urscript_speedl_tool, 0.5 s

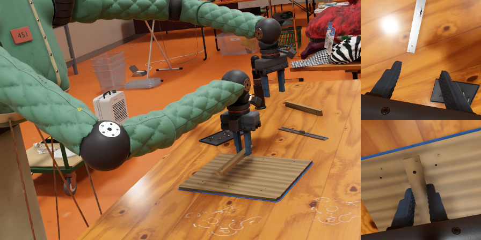R 104 584 1533, 0 100 0, 84 0 -54, 20. L 253 485 1803, 0 100 1, -83 0 -56, 60. Camera 635, -4 29 96, 99 15 0

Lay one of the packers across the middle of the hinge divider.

speedl(in_tool([-0.016, 0.055, 0.034, 0.00, 0.00, 0.00]), a=5) # right
rq_move(255) # right
speedl(in_tool([0.000, 0.000, 0.000, 0.00, 0.00, 0.00]), a=5) # left
rq_move(116) # left
